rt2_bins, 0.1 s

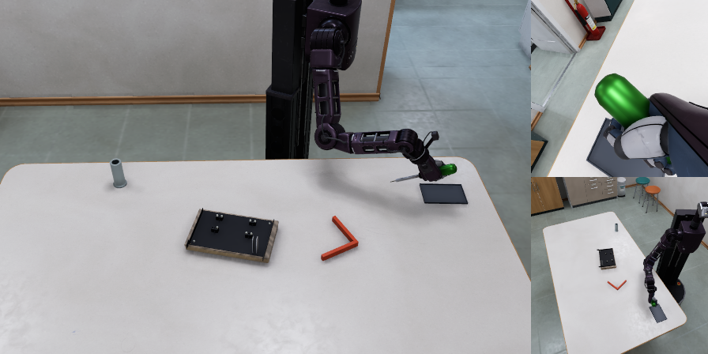R 547 -262 119, 43 75 -50, 53 -66 -54, 0, tips 29 54 86, 17 31 57, 4 30 57, -8 26 54, -18 26 51. Base. Camera 568 -1790 1328, -30 69 -66, 91 41 1

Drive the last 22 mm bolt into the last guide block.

0 114 118 133 129 126 115 255 128 128 128 128 128 128 128 128 128 128 128 128 128 128 128 128 128 128
